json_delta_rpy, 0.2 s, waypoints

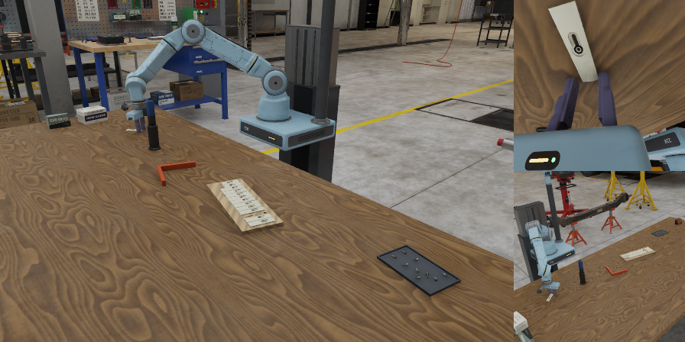R 583 -286 15, -2 3 -100, -82 -57 0, 28. Base. Camera 1265 1357 551, -58 -71 -40, -78 63 0

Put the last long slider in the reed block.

{"arm": {"position": {"x": -0.1, "y": -0.1, "z": 0.1}, "grip": 0.22}}
